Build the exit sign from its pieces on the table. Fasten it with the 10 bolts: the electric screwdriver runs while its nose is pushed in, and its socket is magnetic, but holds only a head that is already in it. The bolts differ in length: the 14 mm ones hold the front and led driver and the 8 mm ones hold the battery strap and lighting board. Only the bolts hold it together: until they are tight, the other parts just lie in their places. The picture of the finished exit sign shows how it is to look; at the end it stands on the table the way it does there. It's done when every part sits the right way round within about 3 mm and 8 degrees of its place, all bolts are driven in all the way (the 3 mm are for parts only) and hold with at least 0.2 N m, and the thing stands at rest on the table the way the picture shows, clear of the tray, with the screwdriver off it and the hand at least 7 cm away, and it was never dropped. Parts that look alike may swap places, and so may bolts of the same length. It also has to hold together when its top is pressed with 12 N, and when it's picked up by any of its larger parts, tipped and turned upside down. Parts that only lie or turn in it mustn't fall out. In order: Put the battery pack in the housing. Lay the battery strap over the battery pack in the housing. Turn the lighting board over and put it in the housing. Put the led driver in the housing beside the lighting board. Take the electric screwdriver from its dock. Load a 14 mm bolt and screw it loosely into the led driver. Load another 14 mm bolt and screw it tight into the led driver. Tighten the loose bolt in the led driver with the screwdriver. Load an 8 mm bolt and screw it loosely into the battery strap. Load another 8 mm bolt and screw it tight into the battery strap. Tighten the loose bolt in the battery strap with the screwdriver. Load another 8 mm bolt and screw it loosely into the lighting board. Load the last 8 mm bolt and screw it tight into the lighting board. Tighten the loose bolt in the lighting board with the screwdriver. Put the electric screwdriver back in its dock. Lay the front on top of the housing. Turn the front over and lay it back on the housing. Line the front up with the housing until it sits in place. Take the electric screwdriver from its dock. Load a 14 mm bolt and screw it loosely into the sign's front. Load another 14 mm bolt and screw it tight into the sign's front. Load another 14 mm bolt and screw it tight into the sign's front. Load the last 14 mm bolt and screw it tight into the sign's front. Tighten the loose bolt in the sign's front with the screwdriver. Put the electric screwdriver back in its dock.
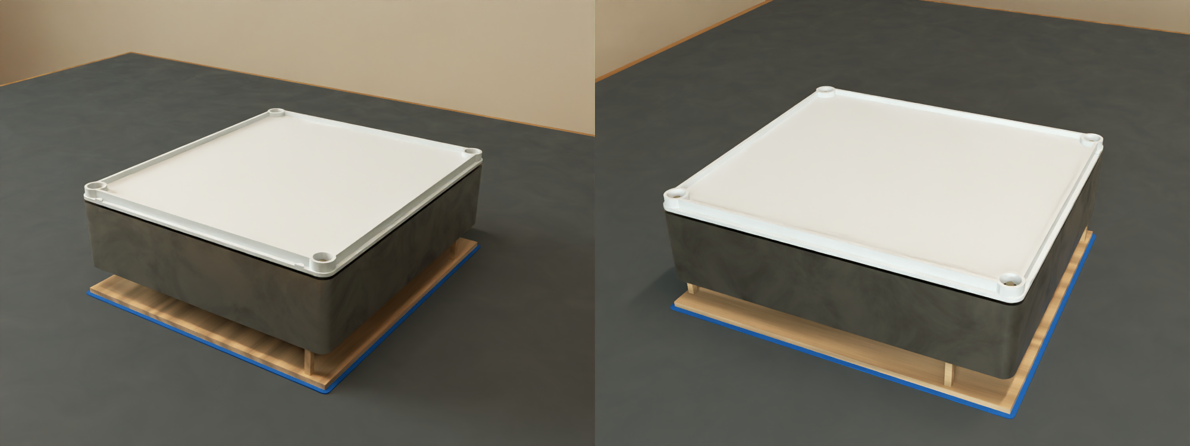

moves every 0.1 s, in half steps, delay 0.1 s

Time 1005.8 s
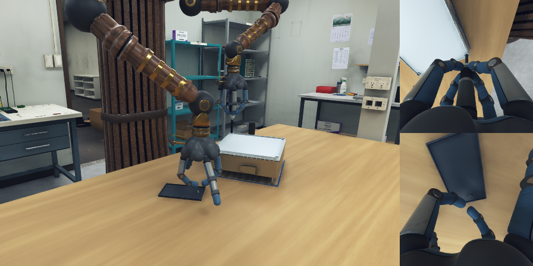C514 R503600460500600500594500534011t500485663i646500658m500515662r354500657e422464451 L541554569502600500400502499022t500520677i519497677m496478677r478503678e599423629

L502524502
L501522504
hold
L499522504
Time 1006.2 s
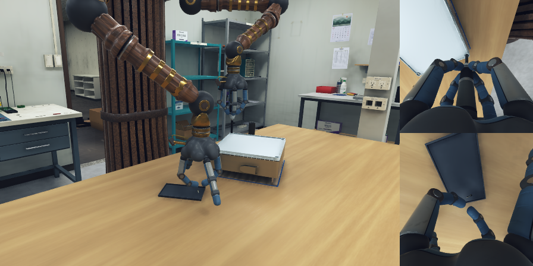C514 R503600460500600500594500534011t500485663i646500658m500515662r354500657e422464452 L541554569502600500400502499022t500520677i520498677m496478677r478503678e599423629

hold
hold
hold
hold
